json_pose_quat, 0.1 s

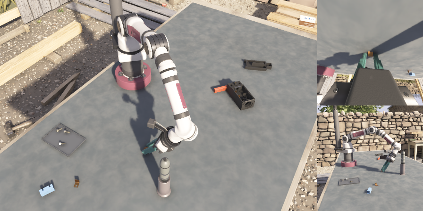R 2 -424 17, -46 36 -81, -62 -78 0, 22. Camera -66 -1007 880, 13 67 -73, 98 -18 0
{"arm": {"position": [0.002, -0.424, 0.017], "rotation": [0.100, -0.898, 0.315, 0.291], "gripper": 0.022}}

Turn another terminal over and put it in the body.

{"arm": {"rotation": [0.100, -0.897, 0.317, 0.291], "gripper": 0.000}}
